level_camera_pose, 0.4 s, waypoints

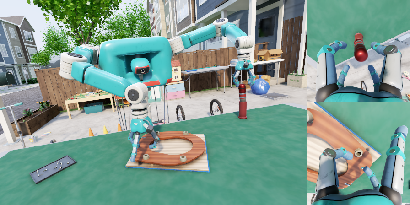R -73 317 552, -1 100 -2, -93 0 36, 38, tips 0 -26 111, 93 0 112, 0 25 111, -96 0 109. L 477 182 890, 0 100 0, -91 0 -41, 76, tips 0 45 123, 45 0 123, 0 -45 123, -45 0 123. Base. Camera 382, -3 25 97, 99 12 0
R482579388499600498407500536038t500500500i500500500m500500500r500500500 L619545473500600500409500459076t500500500i500500500m500500500r500500500 B500500500

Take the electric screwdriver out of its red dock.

Rt500499500i503500497 L620563472500600499409500459077i501500500m500499500
